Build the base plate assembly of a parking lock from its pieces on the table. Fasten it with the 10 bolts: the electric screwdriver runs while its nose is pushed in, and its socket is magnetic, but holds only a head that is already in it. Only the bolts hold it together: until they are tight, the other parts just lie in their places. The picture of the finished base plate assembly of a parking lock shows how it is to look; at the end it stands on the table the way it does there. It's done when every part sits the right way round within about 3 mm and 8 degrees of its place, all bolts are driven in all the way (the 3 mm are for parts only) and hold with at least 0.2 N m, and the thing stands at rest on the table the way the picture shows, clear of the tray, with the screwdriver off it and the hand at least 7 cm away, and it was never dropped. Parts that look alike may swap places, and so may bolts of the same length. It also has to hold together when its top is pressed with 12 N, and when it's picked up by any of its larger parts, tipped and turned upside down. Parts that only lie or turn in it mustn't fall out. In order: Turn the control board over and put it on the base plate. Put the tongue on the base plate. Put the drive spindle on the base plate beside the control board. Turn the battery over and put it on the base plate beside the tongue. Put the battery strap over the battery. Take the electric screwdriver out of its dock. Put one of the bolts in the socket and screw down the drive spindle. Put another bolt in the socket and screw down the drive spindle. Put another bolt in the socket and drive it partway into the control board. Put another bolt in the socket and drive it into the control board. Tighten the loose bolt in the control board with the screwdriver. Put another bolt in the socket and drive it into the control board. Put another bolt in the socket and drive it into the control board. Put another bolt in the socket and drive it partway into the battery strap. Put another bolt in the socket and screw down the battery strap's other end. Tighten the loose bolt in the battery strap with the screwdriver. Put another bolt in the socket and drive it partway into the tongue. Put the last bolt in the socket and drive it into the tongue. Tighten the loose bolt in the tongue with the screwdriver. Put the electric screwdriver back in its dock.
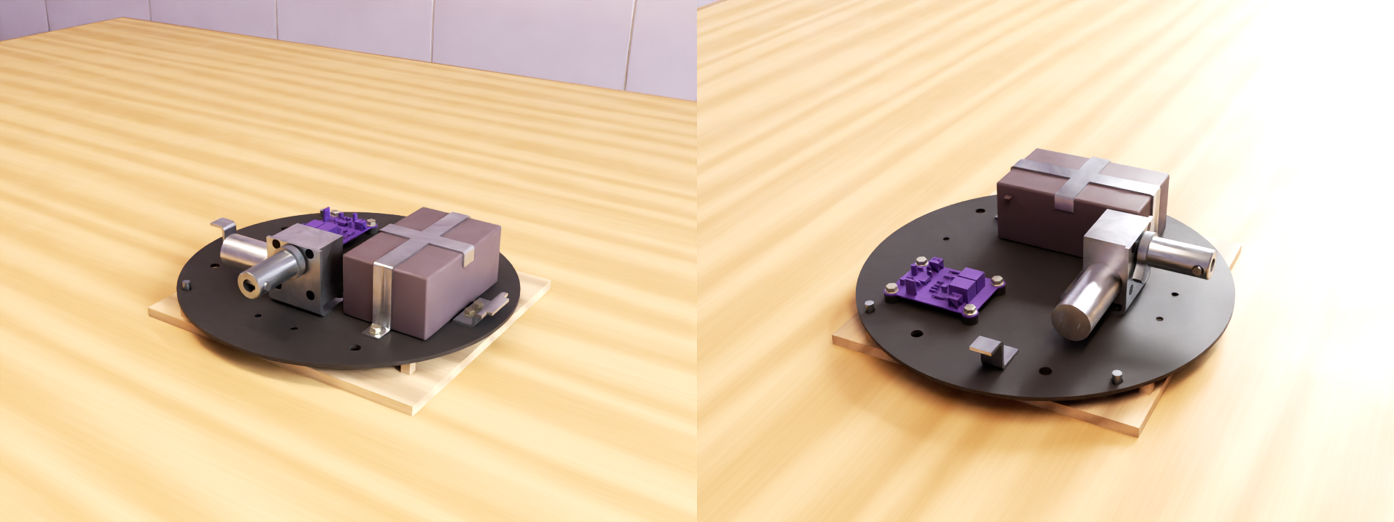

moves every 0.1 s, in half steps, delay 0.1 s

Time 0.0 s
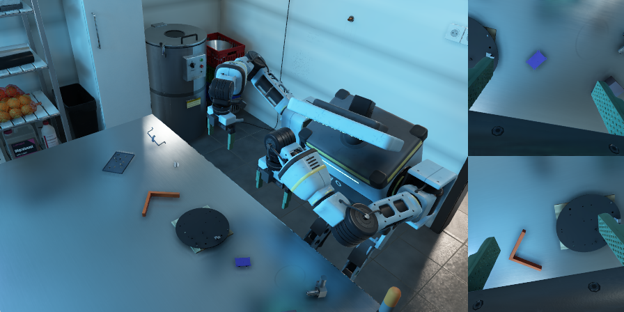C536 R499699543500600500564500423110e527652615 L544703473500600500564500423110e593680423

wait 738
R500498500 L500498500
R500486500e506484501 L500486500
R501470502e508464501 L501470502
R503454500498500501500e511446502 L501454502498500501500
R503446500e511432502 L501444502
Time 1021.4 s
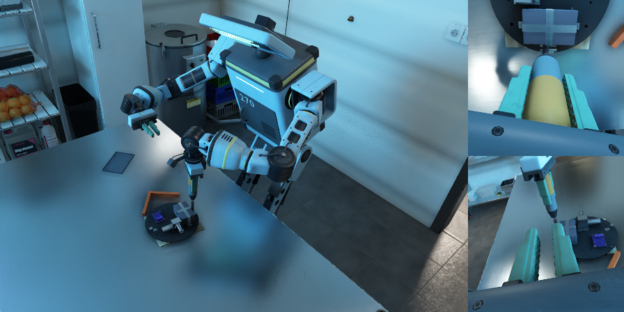C536 R433710564563519425423500436016e435713672 L475734514497600498466501594034e551687496

hold
hold
hold
hold
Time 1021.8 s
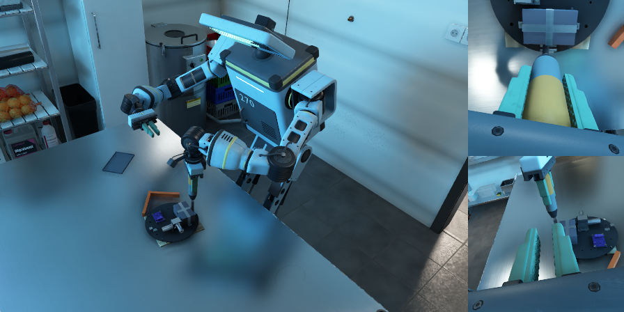C536 R433710564563519425423500436016e435713672 L475734514497600498466501594034e551687496

hold
hold
hold
hold
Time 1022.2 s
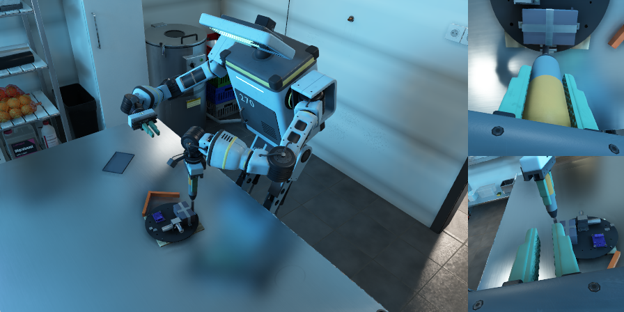C536 R433710564563519425423500436016e435713672 L475734514497600498466501594034e551687496

hold
hold
hold
hold
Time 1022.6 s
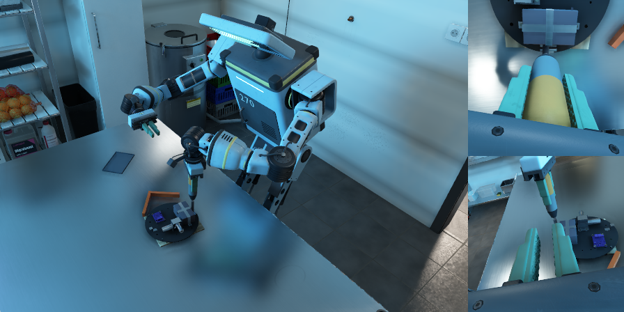C536 R433710564563519425423500436016e435713672 L475734514497600498466501594034e551687496

hold
hold
hold
hold
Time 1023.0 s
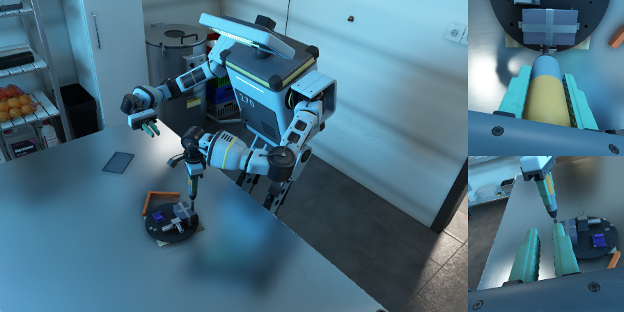C536 R433710564563519425423500436016e435713672 L475734514497600498466501594034e551687496

hold
hold
hold
hold
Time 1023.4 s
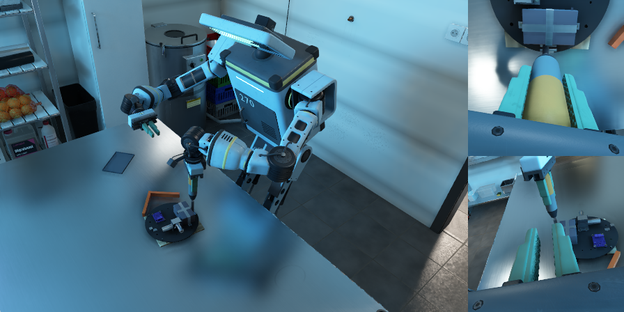C536 R433710564563519425423500436016e435713672 L475734514497600498466501594034e551687496

hold
hold
hold
hold
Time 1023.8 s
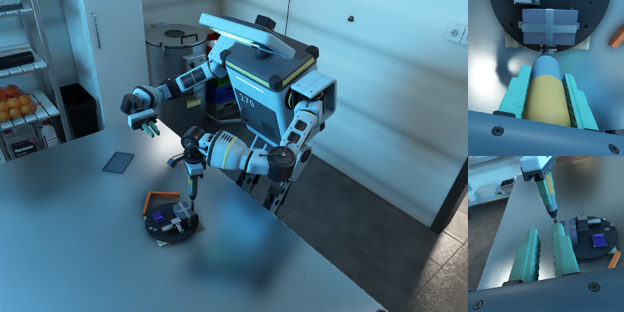C536 R433710564563519425423500436016e435713672 L475734514497600498466501594034e551687496

hold
hold
hold
hold
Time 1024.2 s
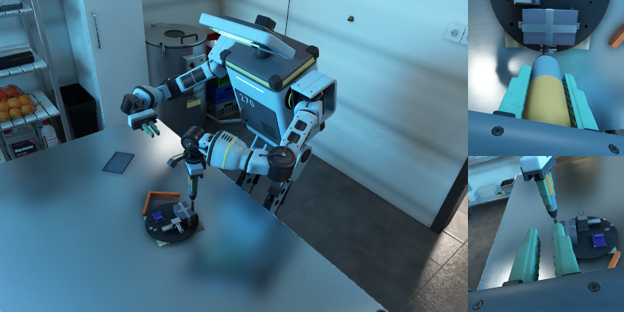C536 R433710564563519425423500436016e435713672 L475734514497600498466501594034e551687496

hold
hold
hold
hold
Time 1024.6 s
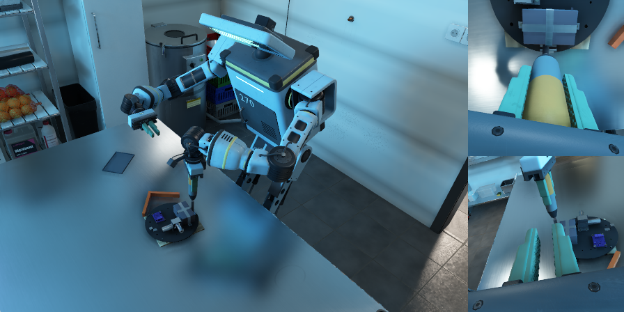C536 R433710564563519425423500436016e435713672 L475734514497600498466501594034e551687496

hold
hold
hold
hold
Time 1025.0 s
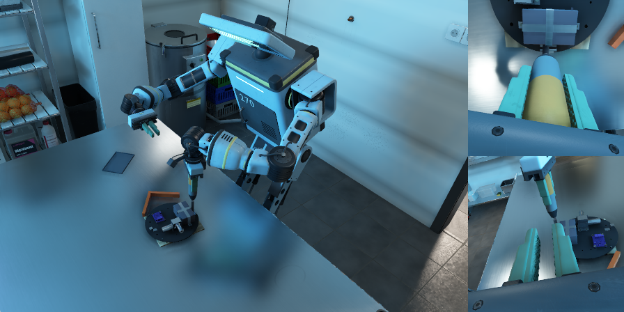C536 R433710564563519425423500436016e435713672 L475734514497600498466501594034e551687496

hold
hold
hold
hold
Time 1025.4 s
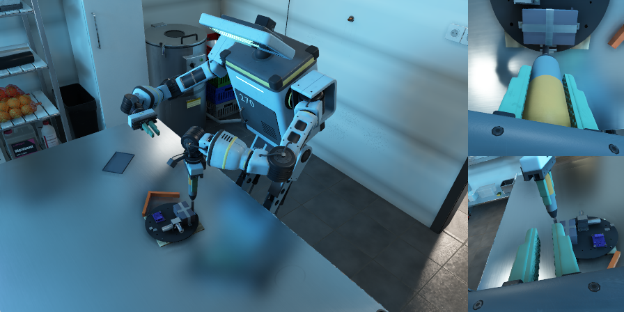C536 R433710564563519425423500436016e435713672 L475734514497600498466501594034e551687496

hold
hold
hold
hold
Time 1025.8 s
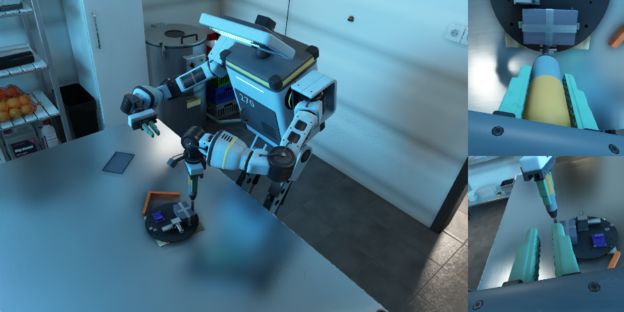C536 R433710564563519425423500436016e435713672 L475734514497600498466501594034e551687496

hold
hold
hold
hold
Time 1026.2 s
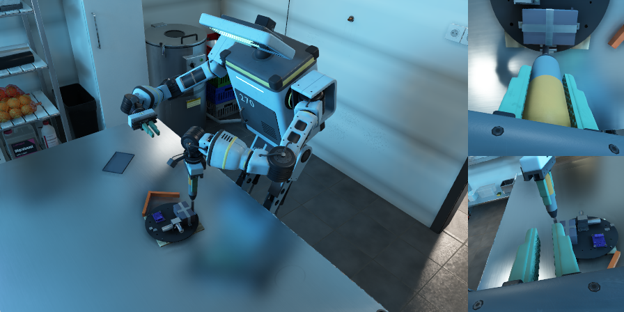C536 R433710564563519425423500436016e435713672 L475734514497600498466501594034e551687496

hold
hold
hold
hold
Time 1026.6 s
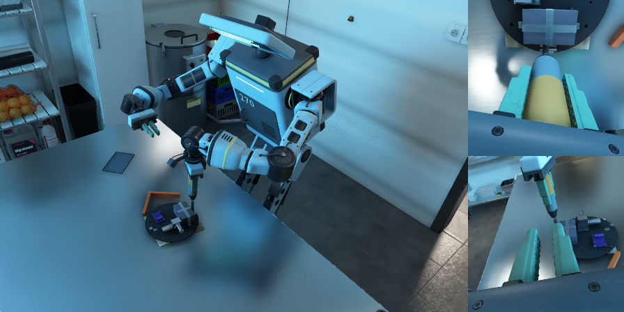C536 R433710564563519425423500436016e435713672 L475734514497600498466501594034e551687496

hold
hold
hold
hold
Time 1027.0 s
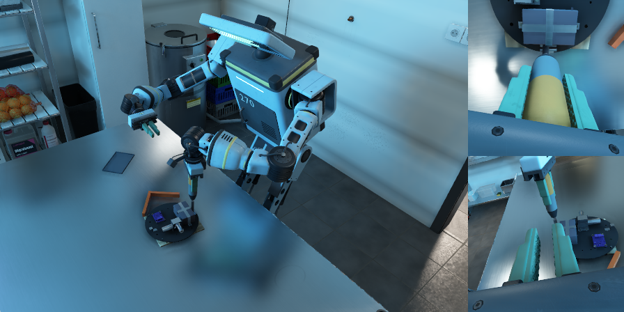C536 R433710564563519425423500436016e435713672 L475734514497600498466501594034e551687496

hold
hold
hold
hold
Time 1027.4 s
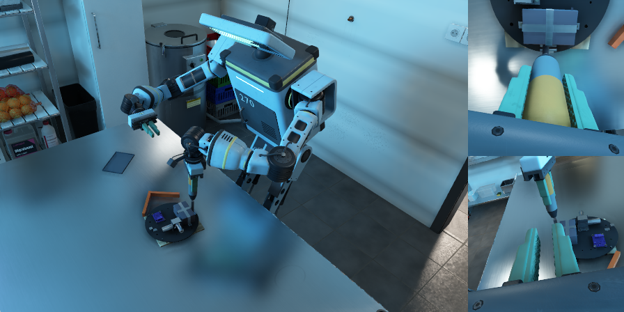C536 R433710564563519425423500436016e435713672 L475734514497600498466501594034e551687496

hold
hold
hold
hold
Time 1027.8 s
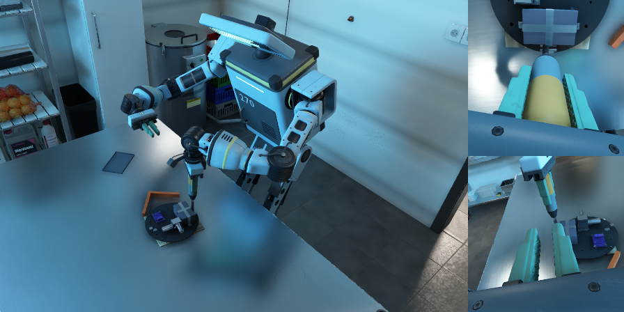C536 R433710564563519425423500436016e435713672 L475734514497600498466501594034e551687496

hold
hold
hold
hold
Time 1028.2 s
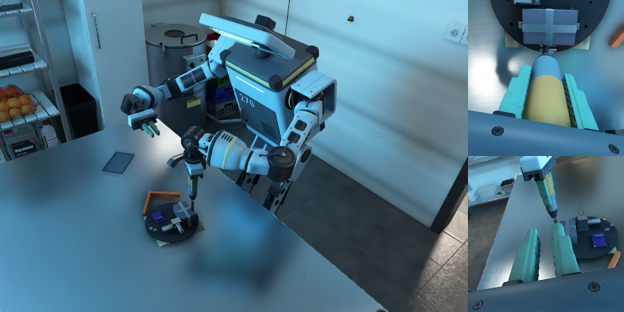C536 R433710564563519425423500436016e435713672 L475734514497600498466501594034e551687496

hold
hold
hold
hold
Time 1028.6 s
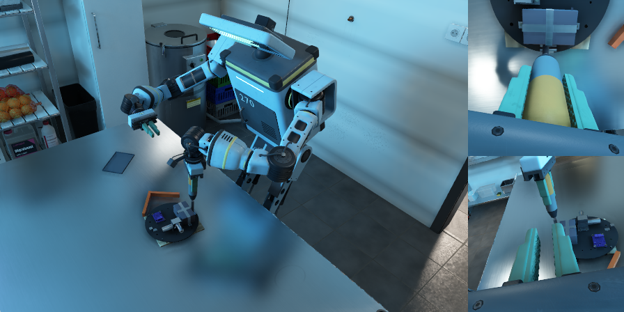C536 R433710564563519425423500436016e435713672 L475734514497600498466501594034e551687496

hold
hold
hold
hold
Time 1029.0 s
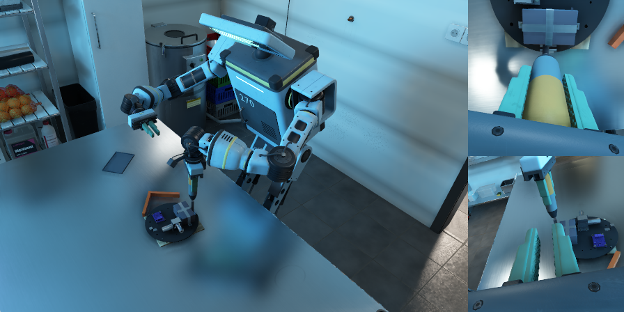C536 R433710564563519425423500436016e435713672 L475734514497600498466501594034e551687496

hold
hold
hold
hold
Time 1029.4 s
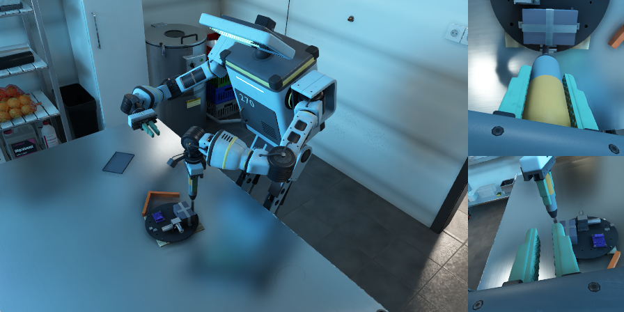C536 R433710564563519425423500436016e435713672 L475734514497600498466501594034e551687496

hold
hold
hold
hold
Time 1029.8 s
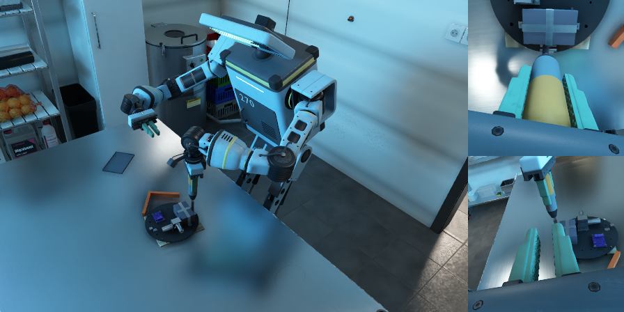C536 R433710564563519425423500436016e435713672 L475734514497600498466501594034e551687496

hold
hold
hold
hold
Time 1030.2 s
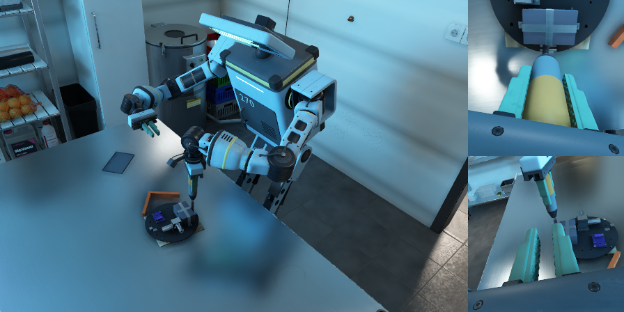C536 R433710564563519425423500436016e435713672 L475734514497600498466501594034e551687496

hold
hold
hold
hold
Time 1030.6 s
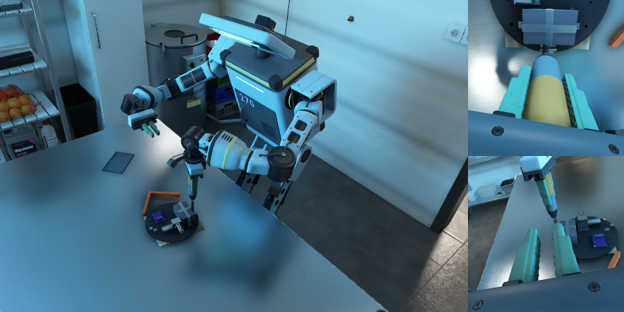C536 R433710564563519425423500436016e435713672 L475734514497600498466501594034e551687496

hold
hold
hold
hold
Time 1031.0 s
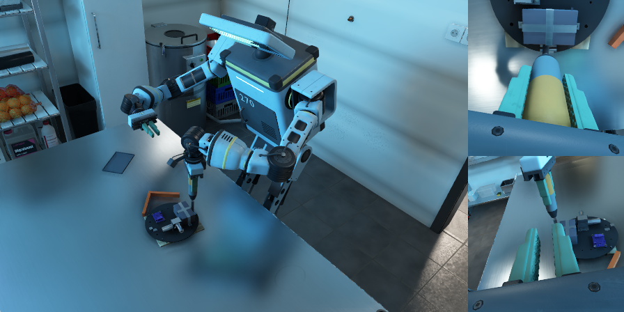C536 R433710564563519425423500436016e435713672 L475734514497600498466501594034e551687496

hold
hold
hold
hold
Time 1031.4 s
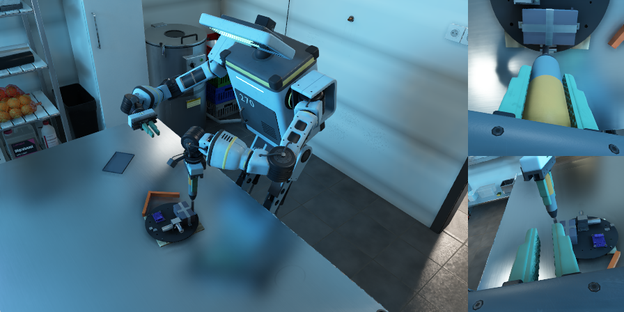C536 R433710564563519425423500436016e435713672 L475734514497600498466501594034e551687496

hold
hold
hold
hold
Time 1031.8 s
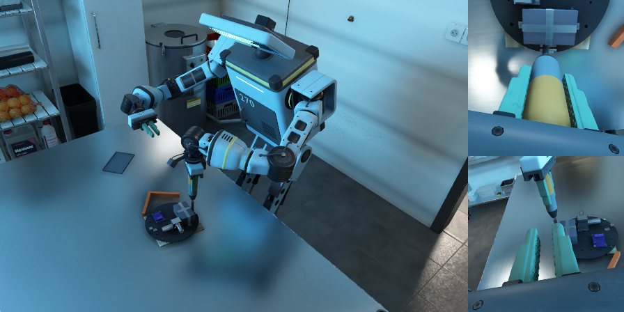C536 R433710564563519425423500436016e435713672 L475734514497600498466501594034e551687496

hold
hold
hold
R502502499500500500485
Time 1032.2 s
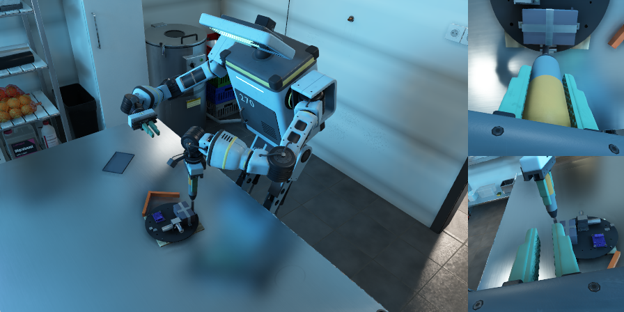C536 R433710564563519425423500436016e435713672 L475734514497600498466501594034e551687496

R506510491501500502500 L499496498
R513520480504502502500
R522534463505504504500
R530548450506506505500
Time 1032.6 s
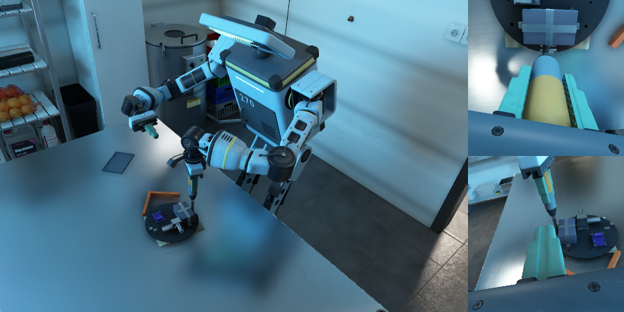C536 R435712562562520425423500436000e436714671 L475734514497600498466501594034e551687496

R534558442508506507500
R537562439509506506500
R539564438509508506500
R539564438509508508500
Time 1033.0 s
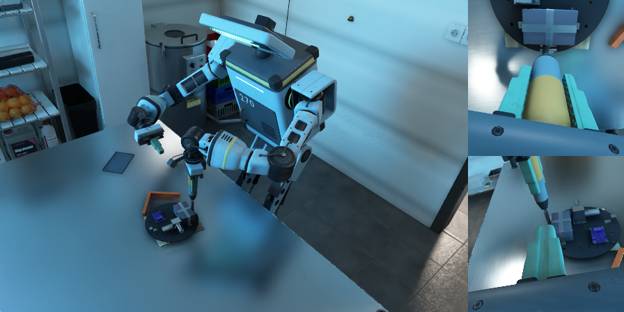C536 R442724550558527423420501440000e438718663 L475734514497600498466501594034e551687496

R539562438509508508500
R539560438510508507500
R537562437510506507500
R536560438508506507500
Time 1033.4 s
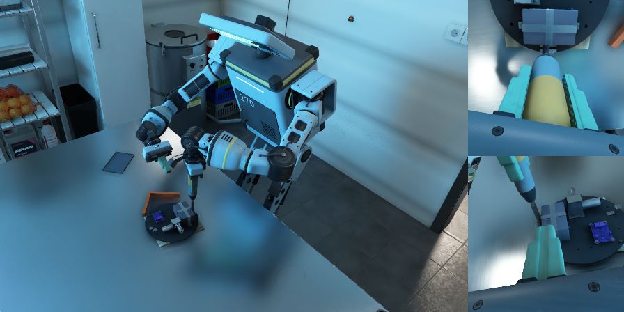C536 R450738536552535423417501444000e442721653 L475734514497600498466501594034e551687496

R532552446506506505500
R527544457505506504500e517502460
R523532465
R522522469501502502500
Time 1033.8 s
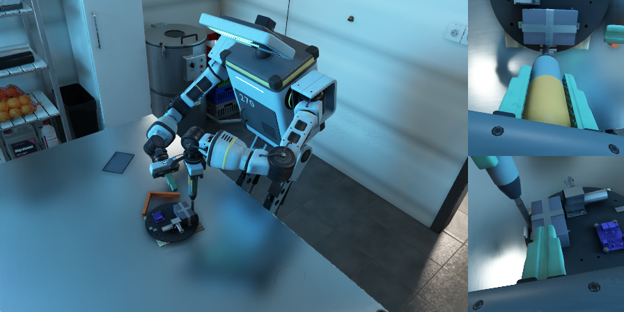C536 R457749524548541423415500447000e447723642 L475734514497600498466500594034e551687496

R521520472501500502500
R517518472
R515516476
R513512480
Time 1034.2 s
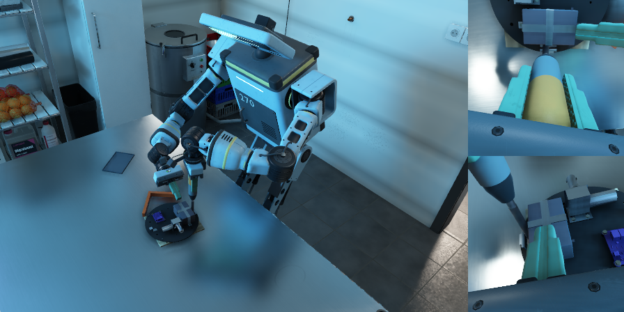C536 R461754518548542423415500448000e451723635 L475734514497600498466501594034e551687496

R510510487
R507506492
hold
hold
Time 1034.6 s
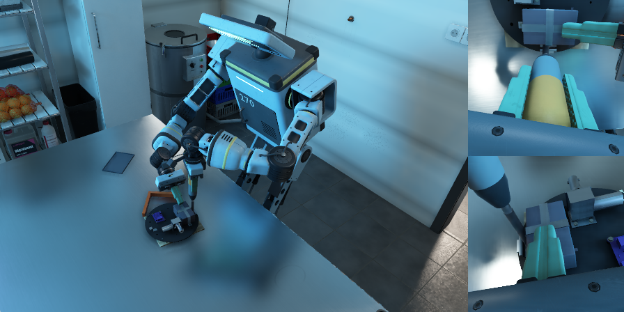C536 R464756514547542423415500448000e453724632 L475734514497600498466500594034e551687496

hold
hold
hold
hold
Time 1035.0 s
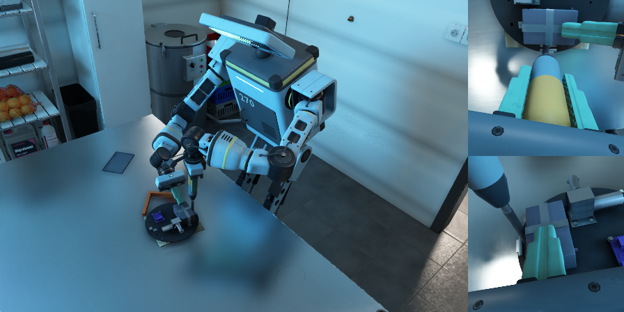C536 R464756514547542423415500448000e453724632 L475734514497600498466501594034e551687496

R500502500
R500506500
R502510499
R502510499
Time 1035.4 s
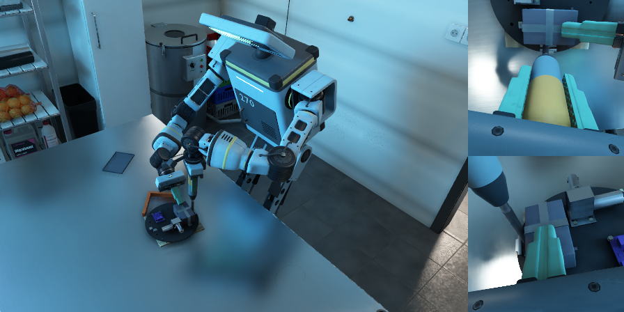C536 R463757514547542423415500448000e453724632 L475734514497600498466501594034e551687496

R501512502
R500516503
R500518503
R500520503
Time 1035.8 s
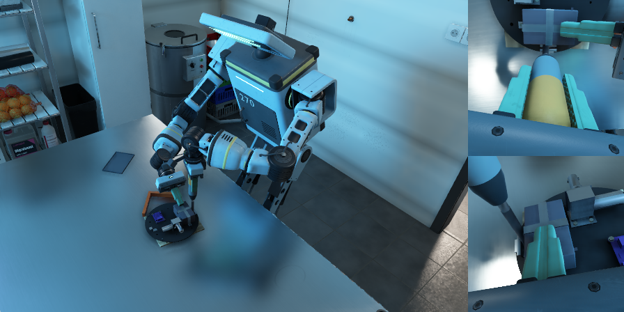C536 R464758514548541422415499448000e454724631 L475734514497600498466501594034e551687496

hold
R501522504
hold
hold
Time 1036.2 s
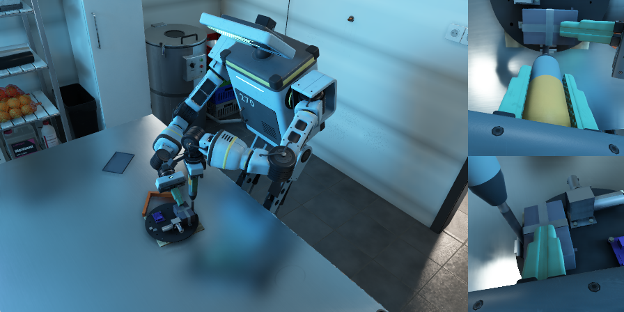C536 R464758514548540422415499448000e455725631 L475734514497600498466501594034e551687496

hold
hold
hold
hold
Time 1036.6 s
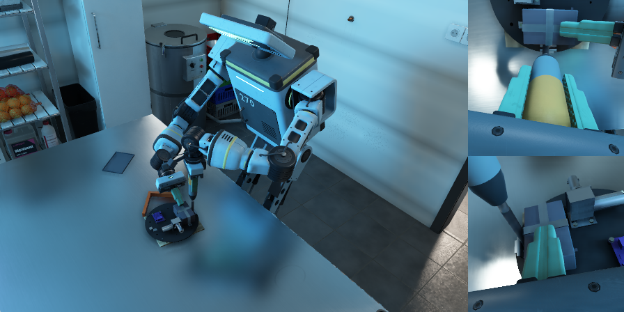C536 R464758514548540422415499448000e455725631 L475734514497600498466501594034e551687496

hold
Re534526495
hold
hold
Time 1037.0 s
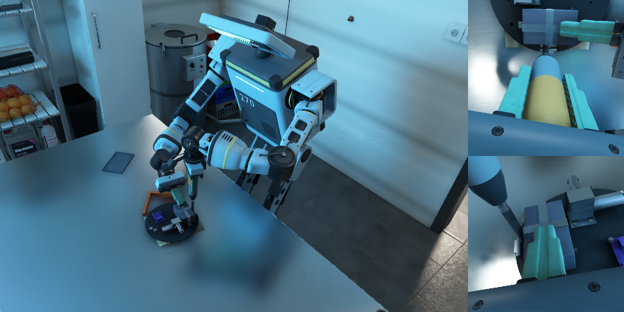C536 R464758514548540422415499448000e457727630 L475734514497600498466501594034e551687496

hold
hold
hold
hold
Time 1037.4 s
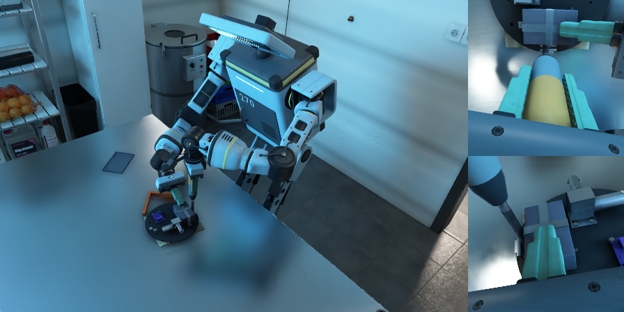C536 R464758514548540422415499448000e459728630 L475734514497600498466501594034e551687496

hold
hold
hold
hold
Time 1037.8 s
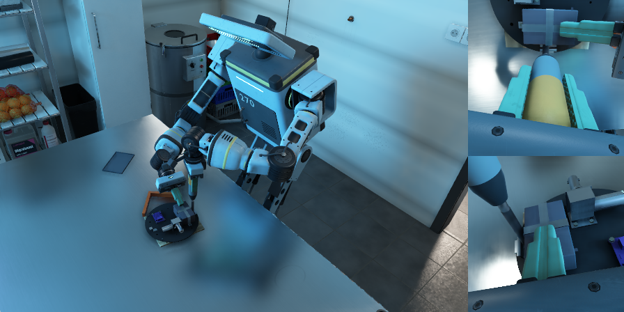C536 R464758514548540422415499448000e459728630 L475734514497600498466501594034e551687496

hold
hold
hold
hold
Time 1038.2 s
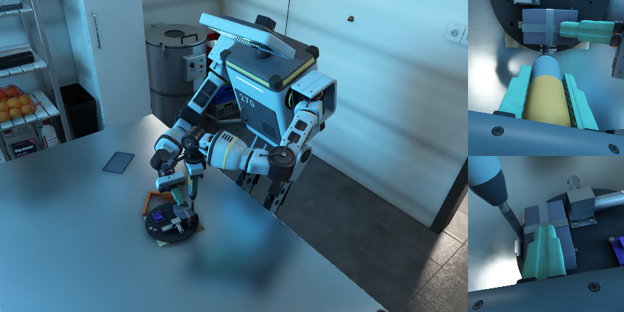C536 R464758514548540422415499448000e459728630 L475734514497600498466501594034e551687496

hold
hold
hold
hold
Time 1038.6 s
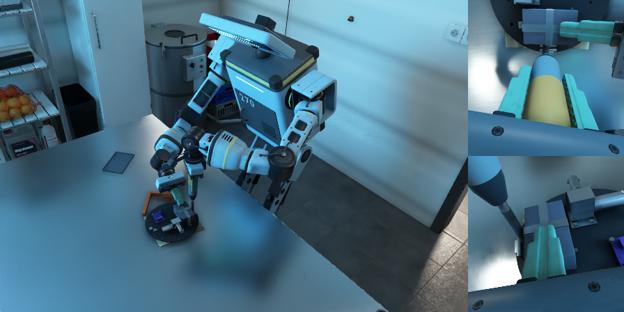C536 R464758514548540422415499448000e459728630 L475734514497600498466501594034e551687496

hold
hold
hold
hold
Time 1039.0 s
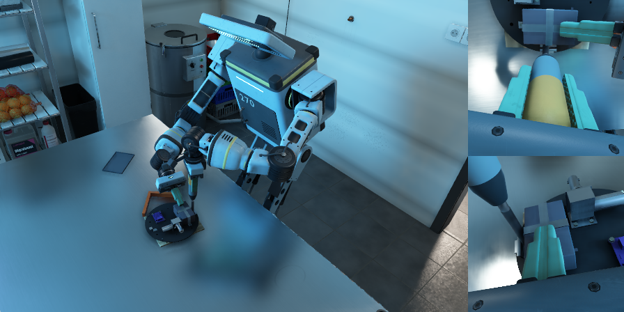C536 R464758514548540422415499448000e459728630 L475734514497600498466501594034e551687496

hold
hold
hold
hold
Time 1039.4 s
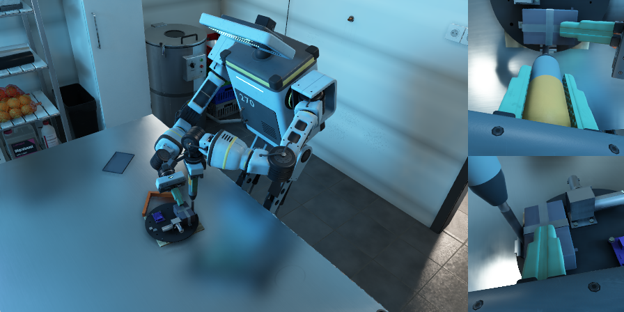C536 R464758514548540422415499448000e459728630 L475734514497600498466501594034e551687496

hold
hold
hold
hold
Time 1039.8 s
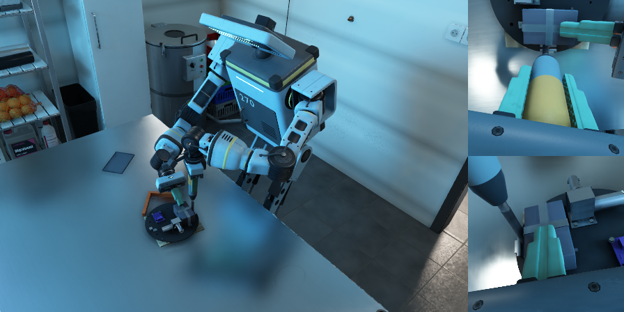C536 R464758514548540422415499448000e459728630 L475734514497600498466501594034e551687496

hold
hold
hold
hold
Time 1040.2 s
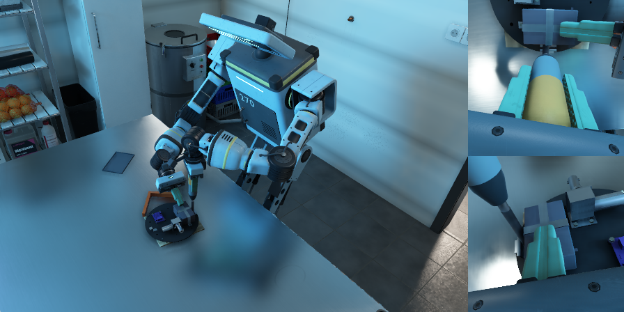C536 R464758514548540422415499448000e459728630 L475734514497600498466501594034e551687496

hold
hold
hold
hold
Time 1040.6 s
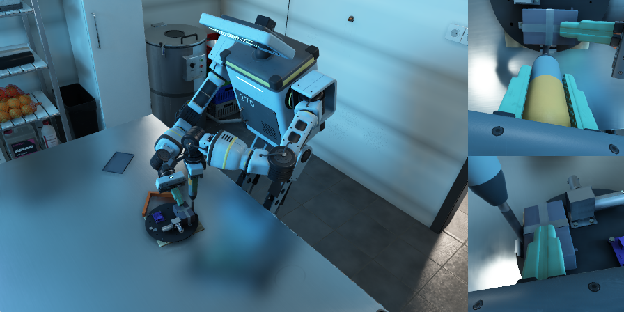C536 R464758514548540422415499448000e459728630 L475734514497600498466501594034e551687496

hold
hold
hold
hold
